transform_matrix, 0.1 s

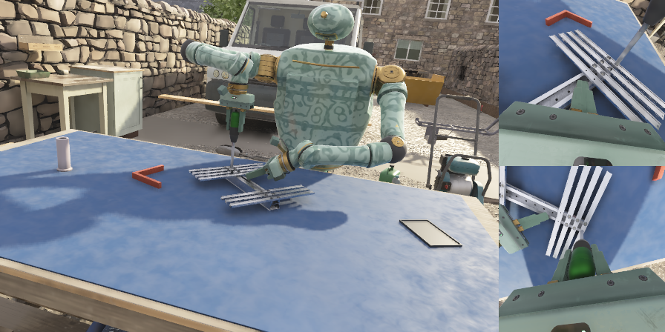R 413 -237 182, 1 0 -100, -2 -100 0, 34. L 486 -139 45, 6 -87 -50, -100 -7 0, 0. Base. Camera 1591 231 457, -90 -31 -31, -35 93 9
right matrix: 1.000 -0.021 0.010 0.413 -0.021 -1.000 0.000 -0.237 0.010 0.000 -1.000 0.182; gripper: 0.034
left matrix: 0.034 -0.998 0.059 0.486 -0.497 -0.068 -0.865 -0.139 0.867 0.000 -0.498 0.045; gripper: 0.000
base: 0.000 0.000 0.000

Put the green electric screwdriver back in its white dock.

right matrix: 1.000 -0.021 0.010 0.412 -0.021 -1.000 0.001 -0.236 0.010 -0.001 -1.000 0.198; gripper: 0.024
left matrix: 0.035 -0.998 0.059 0.485 -0.502 -0.068 -0.862 -0.139 0.864 0.001 -0.503 0.042
